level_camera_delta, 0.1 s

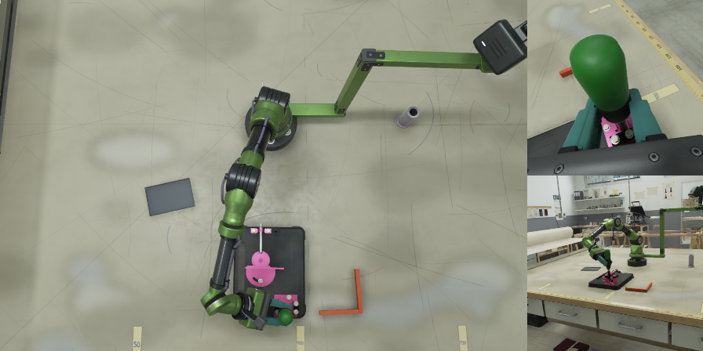R 63 1203 -165, 80 56 -21, -26 0 -97, 36. Camera 1364, 1 98 18, 100 -1 0

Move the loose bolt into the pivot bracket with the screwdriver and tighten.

R500505500500500500485
